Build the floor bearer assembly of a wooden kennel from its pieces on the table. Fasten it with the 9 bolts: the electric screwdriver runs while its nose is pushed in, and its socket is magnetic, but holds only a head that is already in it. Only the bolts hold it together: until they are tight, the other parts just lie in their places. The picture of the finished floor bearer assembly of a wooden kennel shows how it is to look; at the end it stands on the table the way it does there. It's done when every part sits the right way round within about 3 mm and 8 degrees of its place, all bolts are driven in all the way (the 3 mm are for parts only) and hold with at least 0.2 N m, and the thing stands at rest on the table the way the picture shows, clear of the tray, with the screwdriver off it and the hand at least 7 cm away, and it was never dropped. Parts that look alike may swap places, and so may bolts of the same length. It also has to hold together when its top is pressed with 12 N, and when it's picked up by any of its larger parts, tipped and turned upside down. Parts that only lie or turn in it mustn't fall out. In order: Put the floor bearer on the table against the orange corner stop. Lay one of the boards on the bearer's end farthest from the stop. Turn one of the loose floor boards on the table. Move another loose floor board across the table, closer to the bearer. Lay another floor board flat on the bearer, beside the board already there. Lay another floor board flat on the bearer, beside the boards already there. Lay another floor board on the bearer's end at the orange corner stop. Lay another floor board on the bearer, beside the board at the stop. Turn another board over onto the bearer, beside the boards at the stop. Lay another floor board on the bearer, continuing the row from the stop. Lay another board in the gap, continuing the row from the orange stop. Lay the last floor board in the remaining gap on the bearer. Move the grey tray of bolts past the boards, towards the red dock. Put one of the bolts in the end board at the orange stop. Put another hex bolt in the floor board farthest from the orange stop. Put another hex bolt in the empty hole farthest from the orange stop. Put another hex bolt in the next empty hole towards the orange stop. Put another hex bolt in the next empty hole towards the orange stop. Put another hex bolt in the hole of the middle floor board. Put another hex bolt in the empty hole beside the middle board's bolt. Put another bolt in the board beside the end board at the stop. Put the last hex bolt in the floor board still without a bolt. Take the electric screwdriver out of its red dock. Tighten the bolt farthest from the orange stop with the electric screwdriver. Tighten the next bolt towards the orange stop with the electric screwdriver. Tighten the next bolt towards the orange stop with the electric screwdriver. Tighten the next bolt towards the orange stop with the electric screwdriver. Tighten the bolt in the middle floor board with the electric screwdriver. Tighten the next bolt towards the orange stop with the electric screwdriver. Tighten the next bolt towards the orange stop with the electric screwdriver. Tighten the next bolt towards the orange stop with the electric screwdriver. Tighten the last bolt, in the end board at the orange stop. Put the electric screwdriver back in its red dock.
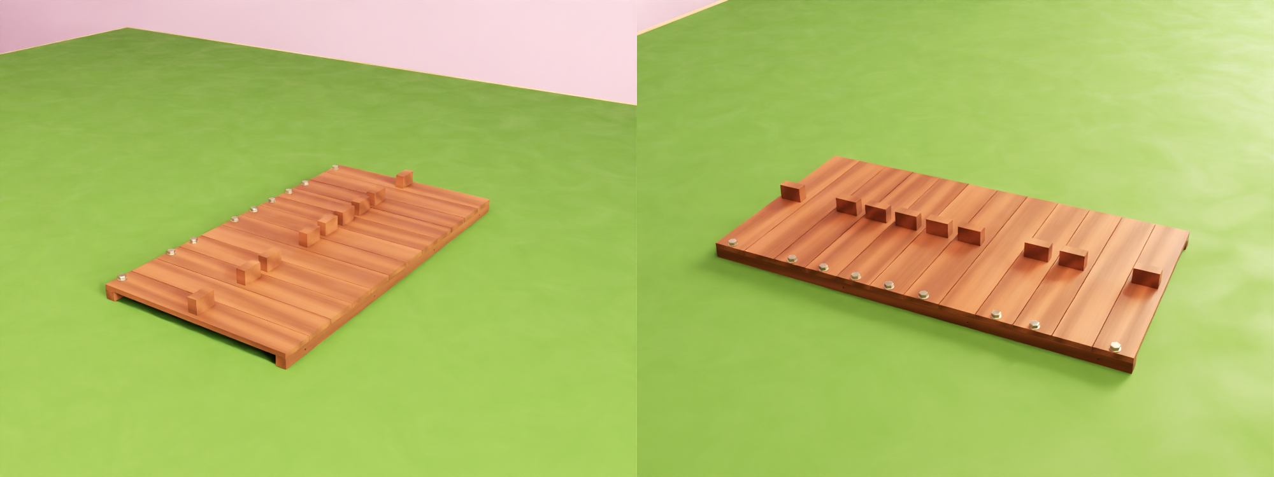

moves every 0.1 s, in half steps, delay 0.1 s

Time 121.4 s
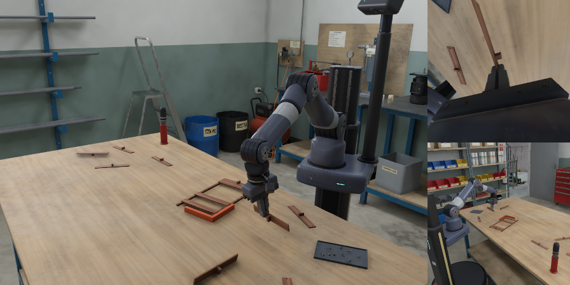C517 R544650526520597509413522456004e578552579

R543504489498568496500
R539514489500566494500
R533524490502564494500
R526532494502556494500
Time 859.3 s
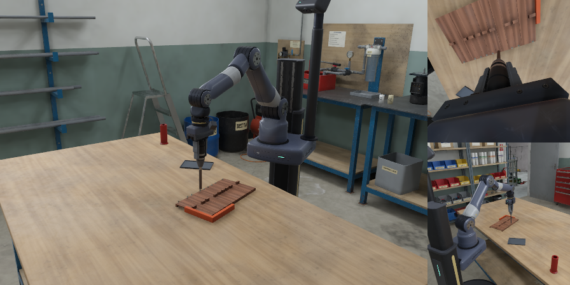C517 R487627600500600500440500420036e536536662

R500498502
hold
R500498502
hold
R502498502
R502498500
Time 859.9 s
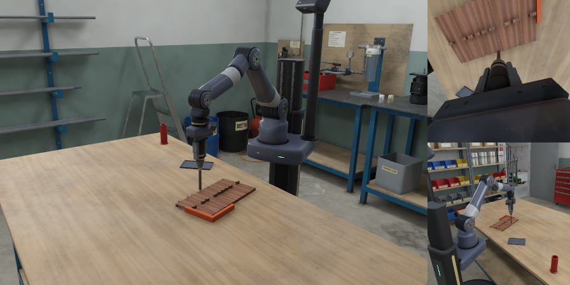C517 R487627600500600500440500420036e536536662

R500500500
hold
R500500502
R500502502
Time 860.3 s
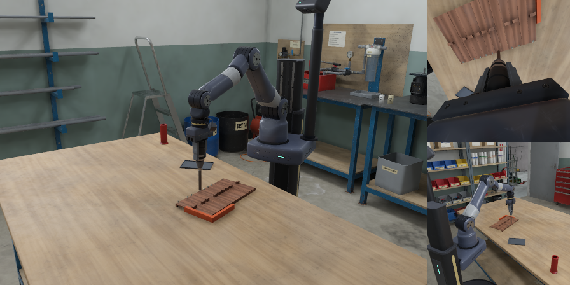C517 R487628600500600500440500420036e536537661

R500504502
hold
R502506500
R502508500
